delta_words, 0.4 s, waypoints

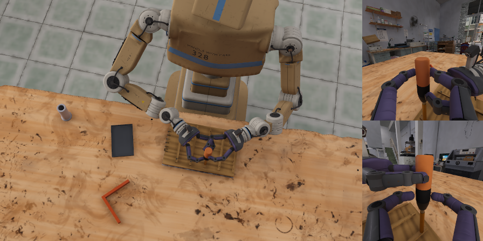R 144 1596 474, 67 3 -74, -74 1 -67, 31, tips 0 -24 130, 0 24 131. L 143 1553 476, -88 0 -47, -47 0 88, 23, tips 0 20 145, 0 -19 145. Base. Camera 1742, 2 93 37, 100 -2 0

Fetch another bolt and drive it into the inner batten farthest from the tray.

R up 1 near 1 tipaway 0 open 8t500495500i500504499 L down 1 tipaway 0 close 15t500473487i500536482 B500500500
